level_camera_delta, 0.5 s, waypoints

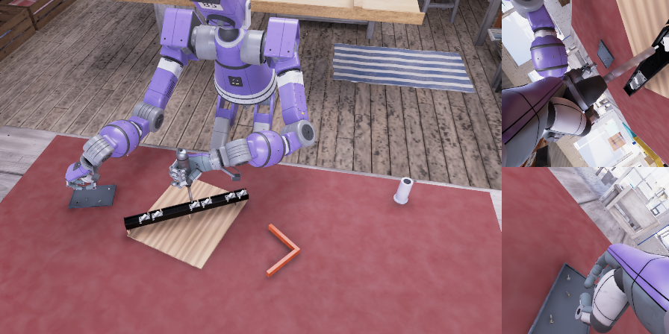R -569 1030 948, 2 99 15, -100 2 1, 3, tips 17 34 106, 18 60 108, 7 43 75, -10 41 66. L -240 882 828, -64 17 -75, 74 -11 -66, 0, tips 37 -65 102, 20 -36 70, 6 -35 69, -9 -32 65. Base. Camera 1082, 0 70 72, 100 1 0

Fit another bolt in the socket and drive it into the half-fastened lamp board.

R495511499483554504501t500500500i501500500m500501500r500499500 L500499500501500500500t498495497i501493486m500491490r499489488 B500500500
